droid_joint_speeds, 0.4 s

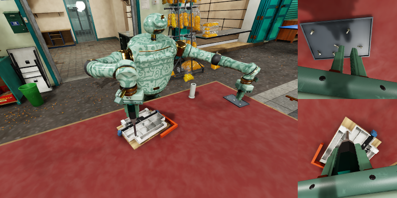R joints 115 48 -89 76 138 -124 -79, 603 -342 199, -1 0 -100, -50 -87 0, 33. L joints 79 52 -57 67 113 -117 -63, 594 441 41, -2 -5 -100, 93 -36 0, 14. Torso joints 200. Base. Camera 1079 -452 598, -77 32 -55, 41 91 -5

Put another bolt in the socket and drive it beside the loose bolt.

[0.00, 0.00, 0.00, 0.00, 0.00, 0.00, 0.00, 1.00, -0.02, 0.01, 0.06, -0.10, -0.14, -0.01, -0.55, 0.90, 0.000, 0.000, 0.000, 0.000]
